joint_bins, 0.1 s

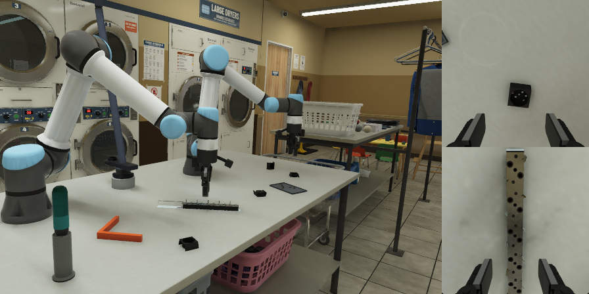R joints 37 24 103 126 90 1, 445 41 838, 0 0 -100, 59 -81 0, 49. L joints -52 6 116 123 90 -4, 463 713 896, 1 1 -100, -73 68 0, 62. Camera 1199 -854 1196, -60 78 -17, 79 62 4

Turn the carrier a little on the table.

128 129 129 130 128 128 136 128 128 128 128 128 128 186
